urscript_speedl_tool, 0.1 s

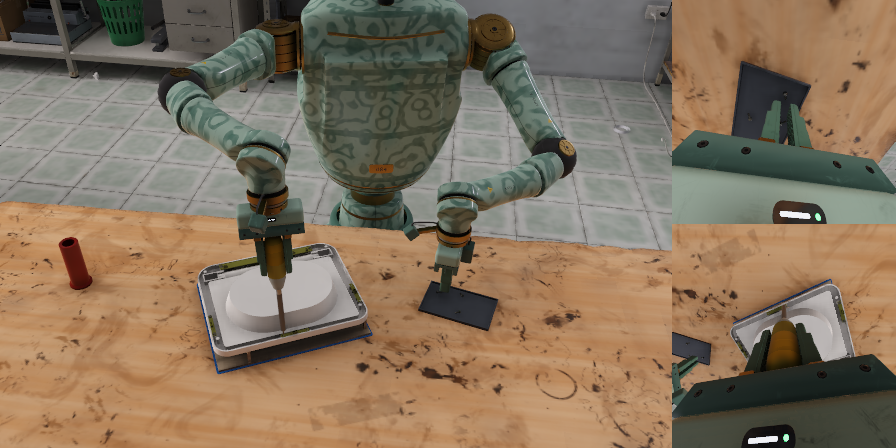R -106 731 846, 5 99 -15, -99 3 -14, 33. L 234 902 989, 0 100 0, 31 0 95, 11. Base. Camera 937, 0 60 80, 100 0 0

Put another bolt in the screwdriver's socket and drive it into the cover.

speedl(in_tool([-0.002, 0.000, 0.010, 0.00, 0.00, 0.00]), a=5) # right
rq_move(255) # right
speedl(in_tool([0.000, 0.000, 0.000, 0.00, 0.00, 0.00]), a=5) # left
rq_move(229) # left
set_base([0.000, 0.000, 0.00])
